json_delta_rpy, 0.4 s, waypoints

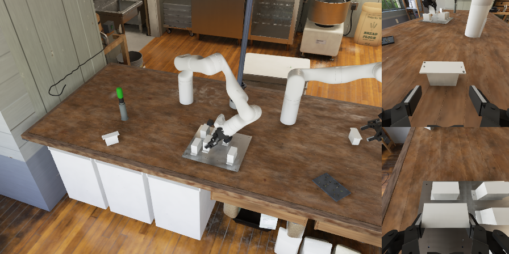R 497 -21 89, -2 -64 -77, -100 3 0, 65. L 110 747 50, 25 -83 -50, -95 -30 1, 85. Camera 1689 368 1190, -72 -30 -62, -36 93 -3

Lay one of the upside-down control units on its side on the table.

{"right": {"position": {"x": -0.4, "y": -1.8, "z": -30.7}, "rotation": {"roll": 0.1, "pitch": -0.1, "yaw": 0.0}, "grip": 0.65}, "left": {"position": {"x": 0.1, "y": 0.1, "z": 0.2}}}
